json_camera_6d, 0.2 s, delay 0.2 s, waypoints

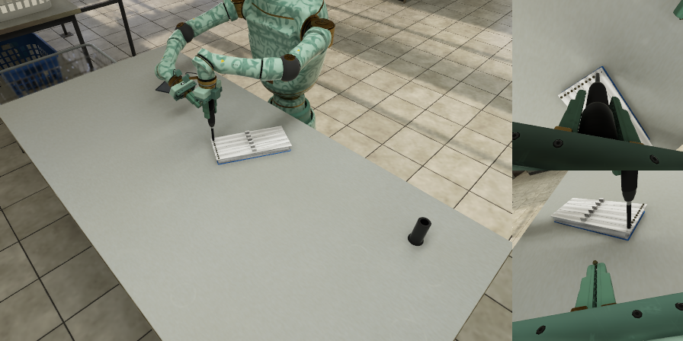R -249 -286 1546, 70 71 -3, -60 56 -57, 2. L -176 -224 1381, 0 73 69, 52 -59 62, 34. Base. Camera 965, -1 -72 -70
{"right": {"position": [-0.249, -0.286, 1.546], "rotation": [0.387, -0.423, -0.820, -0.597, 0.562, -0.572], "gripper": 0.002}, "left": {"position": [-0.176, -0.224, 1.381], "rotation": [-0.855, -0.357, 0.377, 0.519, -0.588, 0.621], "gripper": 0.034}, "base": [0.000, 0.000, 0.000]}

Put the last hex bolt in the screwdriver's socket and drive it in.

{"right": {"position": [-0.249, -0.286, 1.546], "rotation": [0.393, -0.418, -0.819, -0.598, 0.561, -0.573], "gripper": 0.000}, "left": {"position": [-0.177, -0.222, 1.384], "rotation": [-0.857, -0.354, 0.375, 0.516, -0.595, 0.617], "gripper": 0.025}, "base": [0.000, -0.001, 0.000]}
